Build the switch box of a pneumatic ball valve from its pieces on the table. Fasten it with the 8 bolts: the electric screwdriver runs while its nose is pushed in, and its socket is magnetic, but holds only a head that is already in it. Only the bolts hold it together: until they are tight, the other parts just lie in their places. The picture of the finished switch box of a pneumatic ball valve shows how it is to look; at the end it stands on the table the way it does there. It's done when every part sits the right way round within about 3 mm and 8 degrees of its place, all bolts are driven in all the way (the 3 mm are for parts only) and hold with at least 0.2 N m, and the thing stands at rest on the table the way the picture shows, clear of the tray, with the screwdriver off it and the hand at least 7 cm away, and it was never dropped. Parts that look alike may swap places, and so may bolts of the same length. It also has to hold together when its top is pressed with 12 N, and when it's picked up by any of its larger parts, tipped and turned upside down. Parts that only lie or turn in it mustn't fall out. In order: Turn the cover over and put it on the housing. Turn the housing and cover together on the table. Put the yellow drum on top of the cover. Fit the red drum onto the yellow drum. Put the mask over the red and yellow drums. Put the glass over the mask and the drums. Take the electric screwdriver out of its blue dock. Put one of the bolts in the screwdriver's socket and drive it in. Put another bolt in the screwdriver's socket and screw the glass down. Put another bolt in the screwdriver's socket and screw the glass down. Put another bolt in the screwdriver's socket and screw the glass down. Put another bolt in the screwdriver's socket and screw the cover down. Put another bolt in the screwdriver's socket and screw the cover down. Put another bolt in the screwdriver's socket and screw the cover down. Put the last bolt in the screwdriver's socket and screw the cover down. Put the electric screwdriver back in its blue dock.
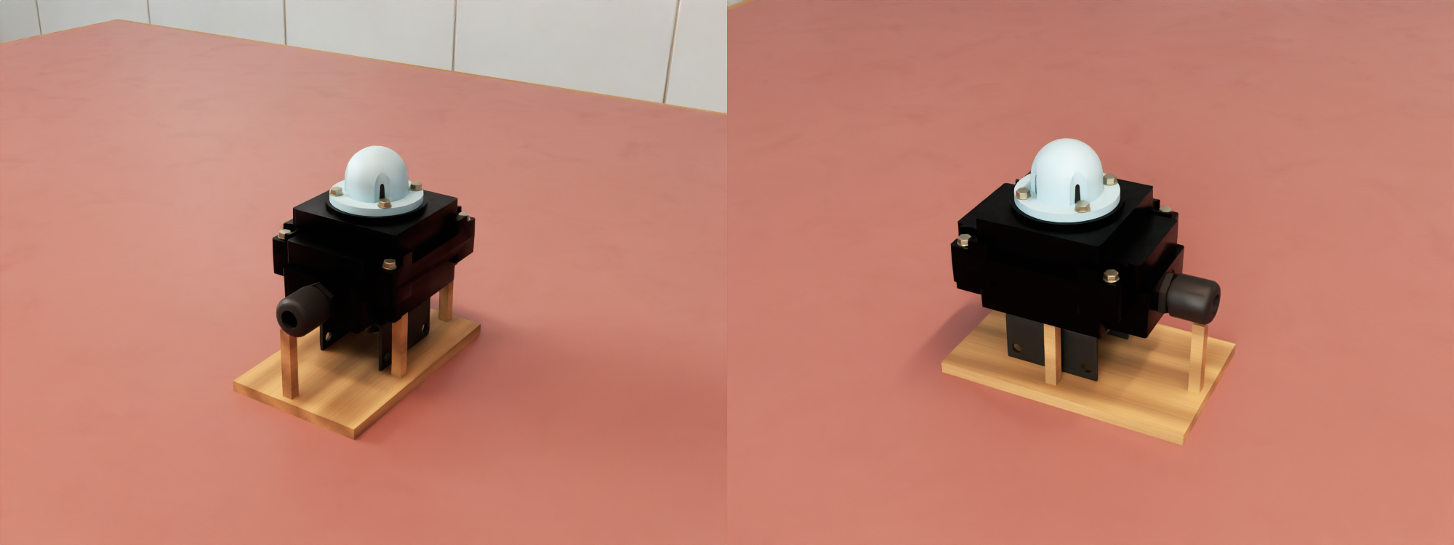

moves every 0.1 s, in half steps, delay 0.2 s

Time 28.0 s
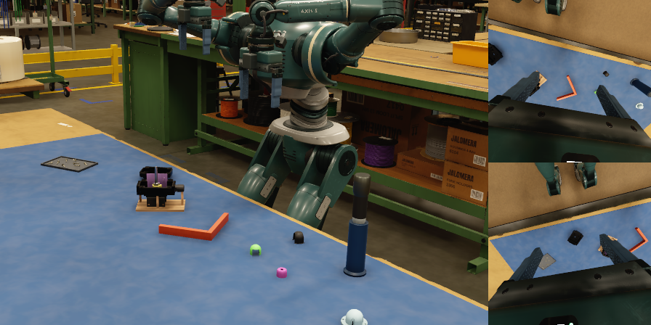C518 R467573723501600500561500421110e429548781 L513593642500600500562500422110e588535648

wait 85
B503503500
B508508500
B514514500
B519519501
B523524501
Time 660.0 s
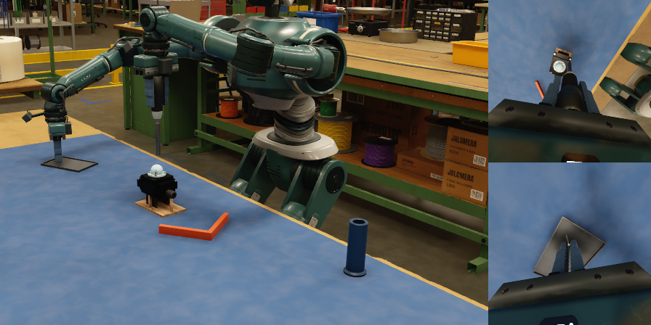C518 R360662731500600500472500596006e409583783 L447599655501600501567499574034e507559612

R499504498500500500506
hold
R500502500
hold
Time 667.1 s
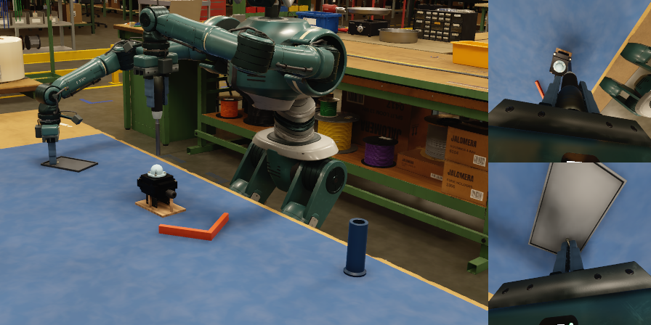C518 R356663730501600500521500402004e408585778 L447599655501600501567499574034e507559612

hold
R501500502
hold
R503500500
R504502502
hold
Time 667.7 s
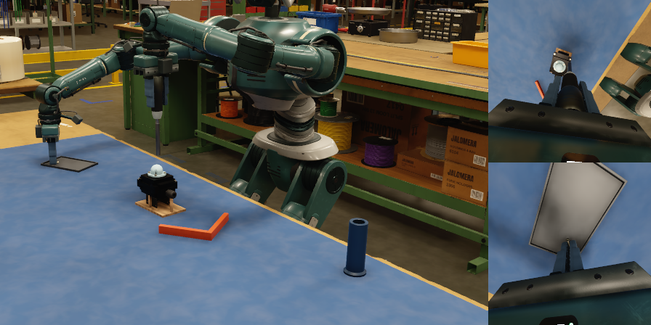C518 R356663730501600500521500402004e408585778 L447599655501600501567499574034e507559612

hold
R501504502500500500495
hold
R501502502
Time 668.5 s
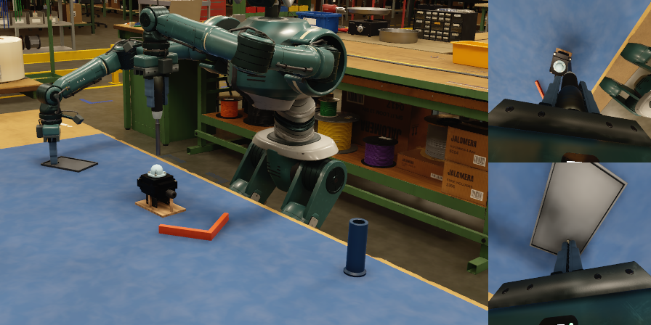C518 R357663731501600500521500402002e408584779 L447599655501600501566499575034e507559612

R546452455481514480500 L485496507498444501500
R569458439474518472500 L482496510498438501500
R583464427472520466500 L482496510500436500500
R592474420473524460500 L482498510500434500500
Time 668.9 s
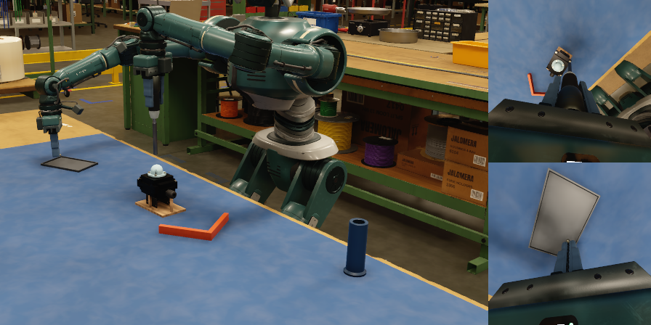C518 R362655725509599492516491402002e408581781 L445599656501600501540499592034e505557613

R592484417475524456500 L482498510500434500500
R594488413476524455500 L481498508500434500500
R595490414478524454500e501522489 L482498507498434501500
R594492416481524451500 L482500507498436501500
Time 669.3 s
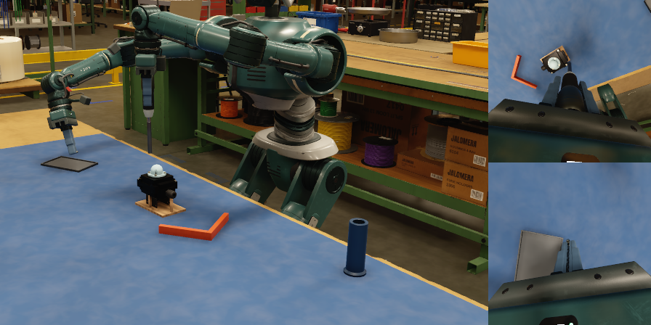C518 R379649709531590470494471405002e409583782 L441599657501600500493500600034e502556616

R592492420482526450500 L482500507500436500500
R592494420485524447500 L482502507500434500500
R588490421487524446500 L481502505498434501500
R585488421489522445500e507542477 L482502507498434501500
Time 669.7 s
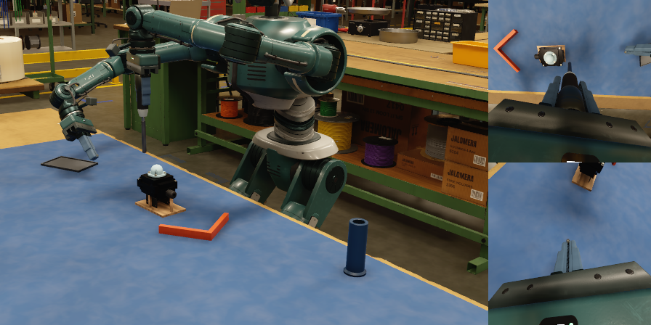C518 R399647691553570451466465413002e409589779 L438599659501600500448500586034e500554619

R583488425489522442500 L484504505501434502500
R578492431492520442500 L487508506501438502500
R576492435496518444500 L491512505500446500500
R565492444496516451500 L494516505500458500500
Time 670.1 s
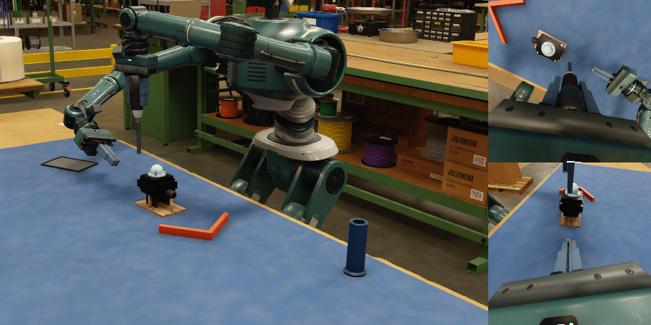C518 R417645675566541437440477423002e411599774 L434600660500600500414500551034e497554622

R547494459498512466500 L496518501500474500500
R525496477498506481500 L498518501500488500500
R510498490498502491500 L500512503
R503500497 L501508502
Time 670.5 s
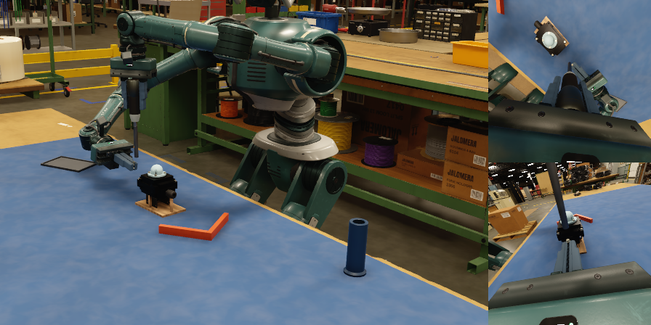C518 R431644663568515428427499431002e415609769 L433603661500600500403500522034e496555623

R500498500 L500502500
hold
hold
hold
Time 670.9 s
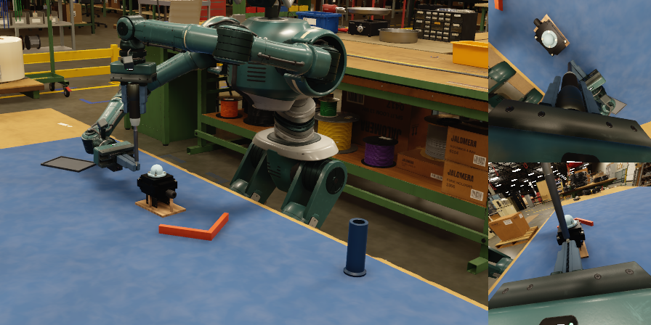C518 R432643662568512427427501432002e416610769 L433606661500600500402500521034e496556623

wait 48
L500502503
L500504503
L498506501
L500504500500506500500
L500502500500524500500
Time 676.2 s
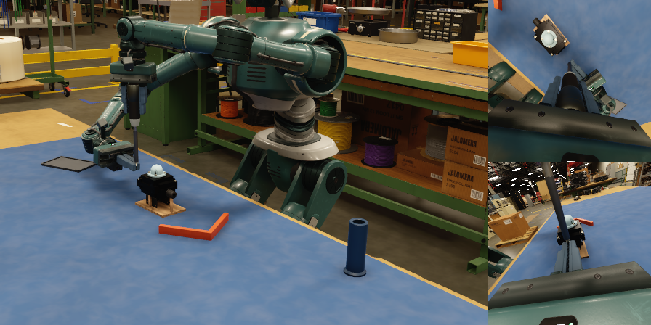C518 R432643662568512427427501432002e415610769 L433606661500600500402500521034e496556623

L503500500500548500500
L504500499500572500500
L504500499502588499500
L500500500500594497500
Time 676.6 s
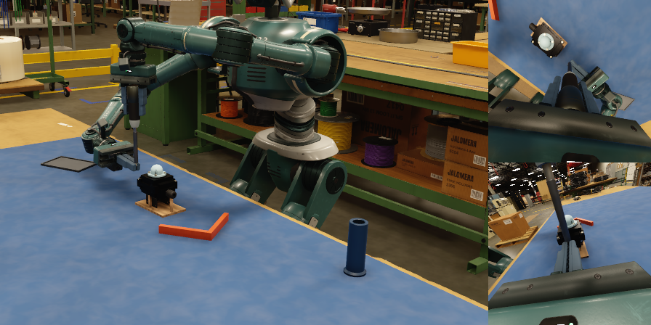C518 R432643662568512428427501432002e415610769 L432607661500600500407500538034e496557623

L498500501500596497500
L500500503502596499500
L503500503502594499500
L503500500502594499500
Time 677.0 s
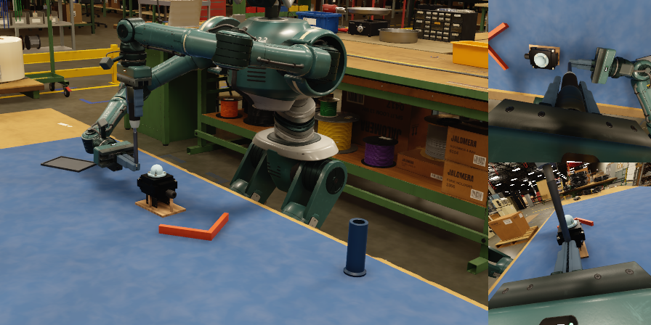C518 R432643662568512428427501432001e415610769 L432607661500600500451500587034e495559623

L502500499502594499500
L500500497503590497500
L500500500502584499500
L501500502502572499500
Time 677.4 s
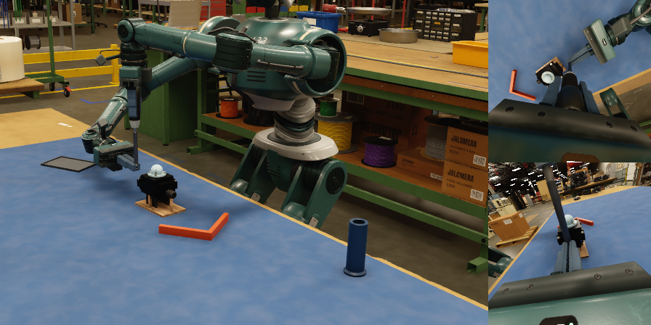C518 R432643662568512428427501432001e415610769 L432607661500600500518500598034e495560622

L501500502502552499500
L501500502502528499500
hold
hold
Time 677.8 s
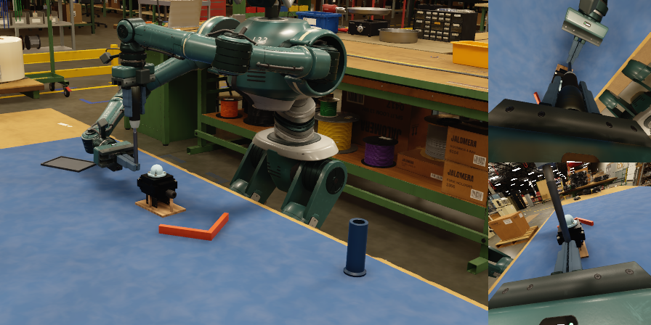C518 R432643662568512428427501432001e415610769 L431607661501600500564499577034e495561622

hold
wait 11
R500500500500500500540
R500500500500500500540
R500500500500500500540
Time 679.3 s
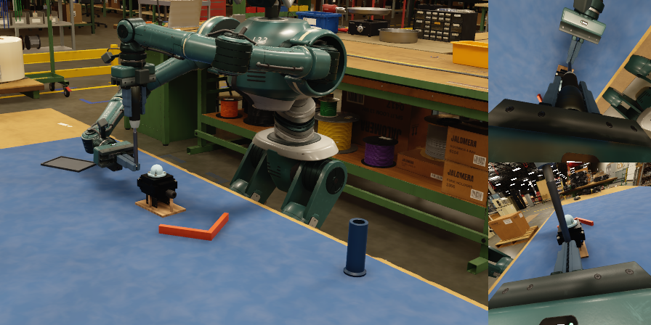C518 R432643662568512428427501432002e415610769 L431607662501600500567499574034e495561622

R501500502500500500540
R501500502500500500540
R501502502500500500540
R500502500500500500540
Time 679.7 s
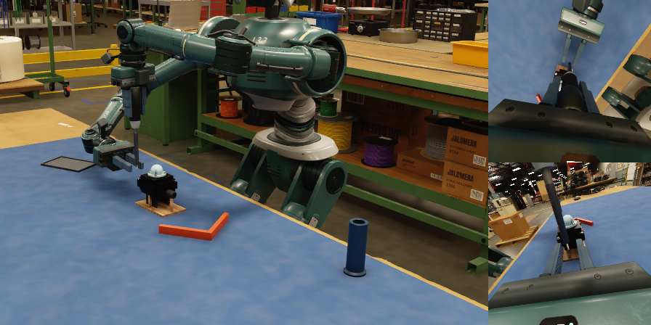C518 R432643662568512428427501432031e415610769 L431607662502600501567498574034e495562622

R500500500500500500535
hold
hold
hold
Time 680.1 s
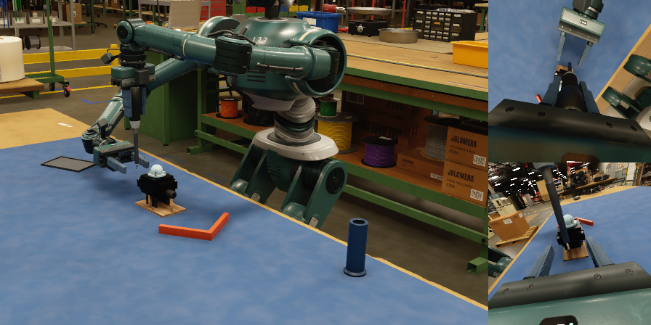C518 R432643662568512428427501432067e415610769 L431607662501600501567498574034e495562622

hold
hold
L500492500
L502482499
R502502499 L506468492
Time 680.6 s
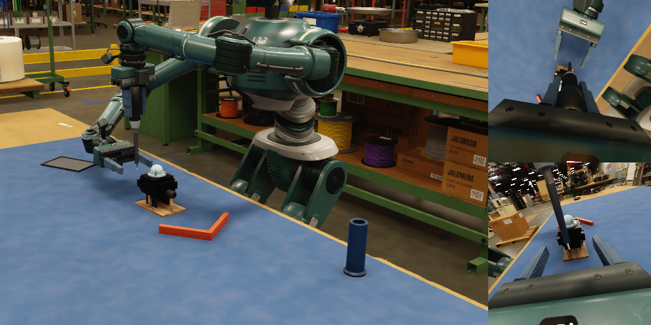C518 R432643662568512428427501432084e415610769 L431607662501600501567498574034e495562622

R503504497 L512456480
R509506492 L521452462
R514510486 L529456450
R518514480 L538470436
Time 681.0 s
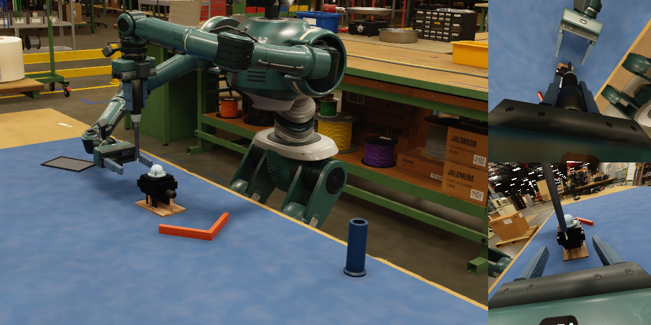C518 R432644661568512428427501432084e416610768 L433601660501600501567498574034e497559621

R518514478501502502500e500504482 L543488426
R521516475 L545504422500500500500
R525514474 L542516427
R528516472 L533530439
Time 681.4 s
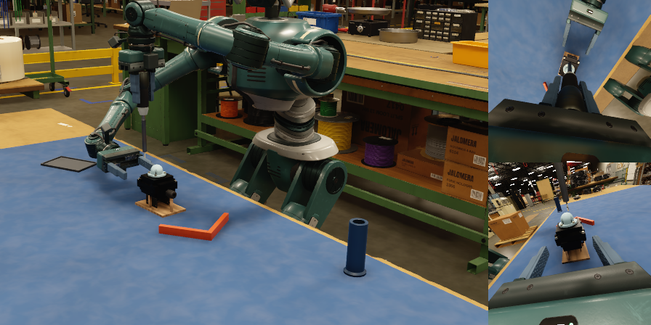C518 R435646658568513427427501432084e416612765 L440595647501600501567499574034e506557613

R530512468 L522538454500500500500
R529508466 L513538471
R524504470 L507532487
R516504479 L503522495
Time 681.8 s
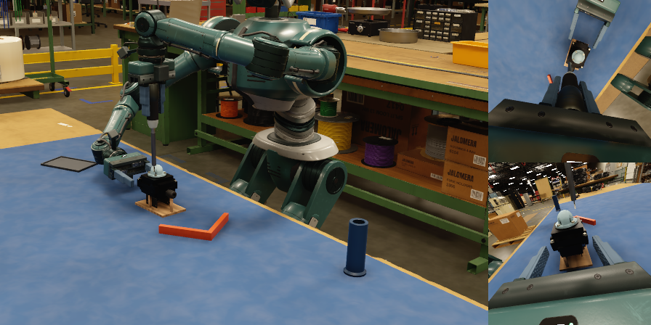C518 R441649651567513427426501432084e418615760 L447601634501600501567499574034e516561605

R510502487 L502514499
L500506500
R502500499
hold
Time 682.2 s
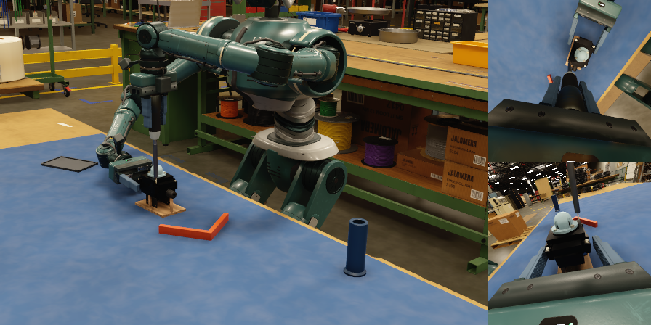C518 R445650647567513427426501432084e419616756 L448607632501600501567499574034e518564604

R500500500500500500460
R500500500500500500460
R500500500500500500460
R500500500500500500460
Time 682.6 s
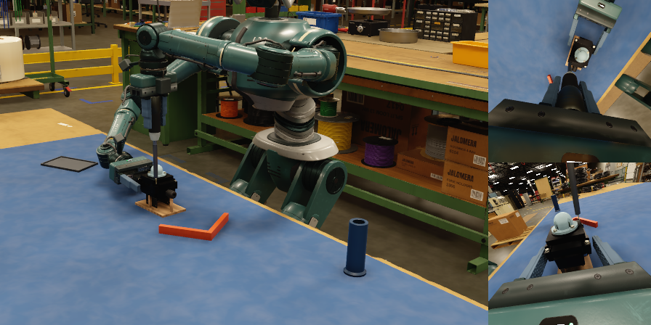C518 R445650646567513427426501432079e419616756 L448607632501600501567499574034e518564604

R498500501500500500490
R498500501500500500490
R498500501500500500490
hold
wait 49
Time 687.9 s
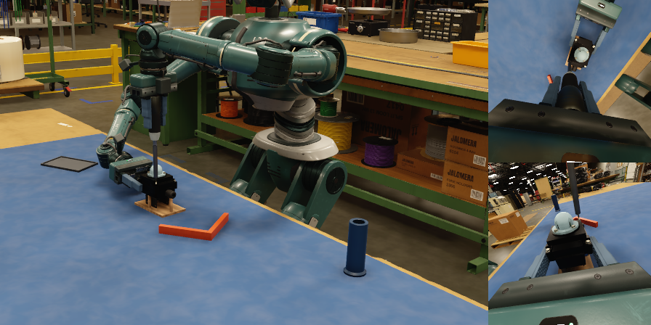C518 R445650646567513427427501432071e419616756 L448607632501600501567499574034e518564604

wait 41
L497502500
L496506498
L497508500
L498506501
L501504502
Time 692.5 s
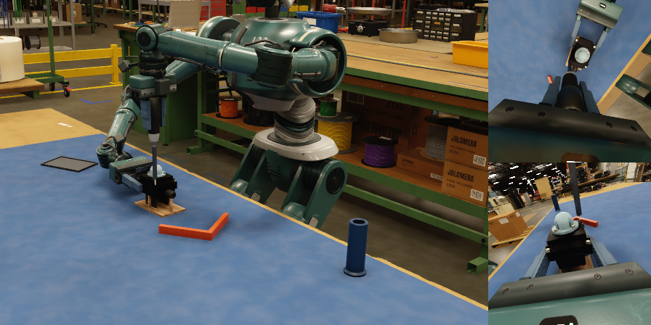C518 R445650646567513427427501432071e419616756 L448608631501600501567499574034e517565604

hold
L501500502
hold
L500500503
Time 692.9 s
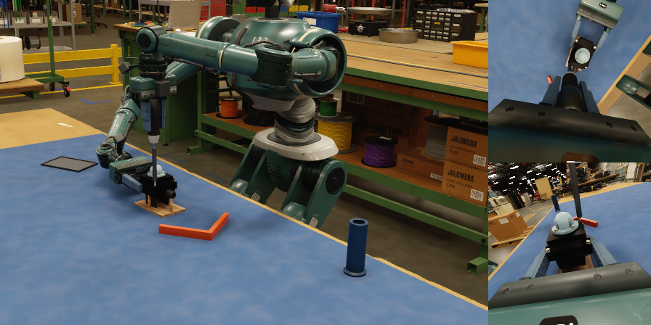C518 R445650646567513427427501432071e419616756 L448609632500600501567499574034e517565604

hold
L500500500
L502500499
hold
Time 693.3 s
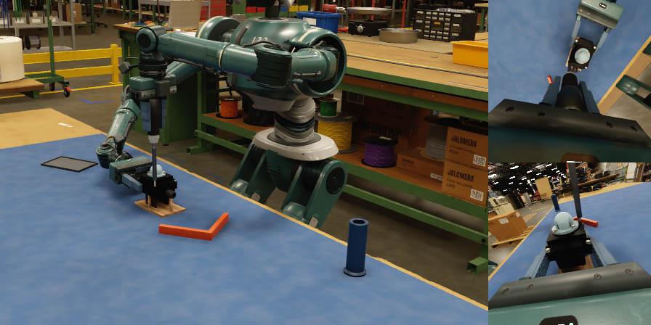C518 R445650646567513427427501432071e419616756 L447609632500600501567499574034e517565604

L501500502
L501502502e500494500
L498504501
L500504500
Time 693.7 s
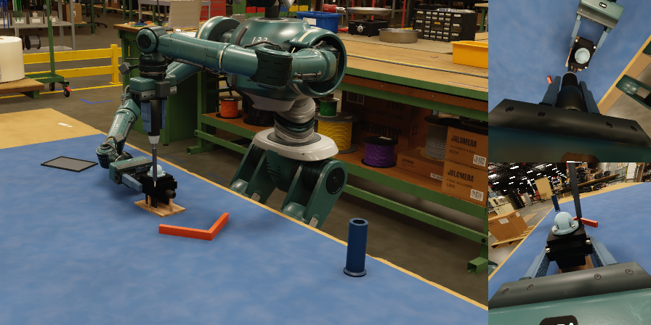C518 R445650646567513427427501432071e419616756 L448609632500600501567499574034e518565604

L500508500
L501506502
hold
hold
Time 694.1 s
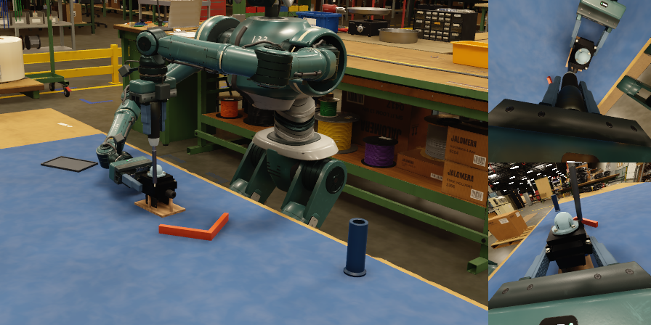C518 R445650646567513427427501432071e419616756 L448611632500600501567499574034e518565604

hold
hold
hold
L500500500
L500506500
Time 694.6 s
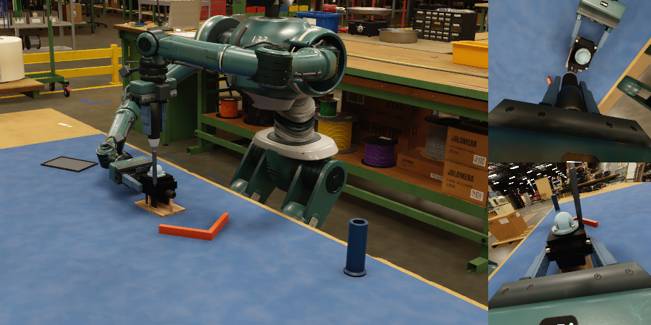C518 R445650646567513427427501432071e419616756 L448611632500600501567499574034e518565604

L500512500
L501516502
hold
hold
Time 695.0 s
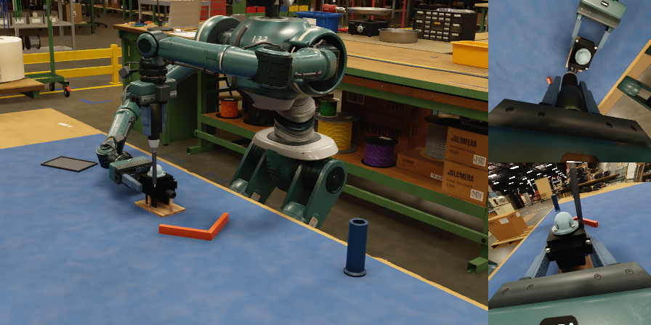C518 R445650646567513427427501432071e419616755 L448612632500600501567499574034e518566604

hold
L500512500
hold
hold
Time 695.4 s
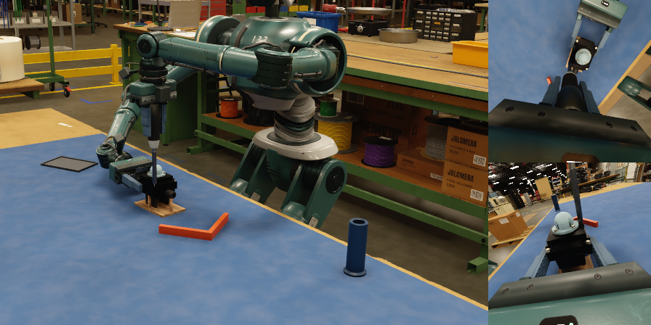C518 R445650646567513427427501432071e419616755 L448612632500600501567500574034e518566604

hold
L501512502
hold
hold
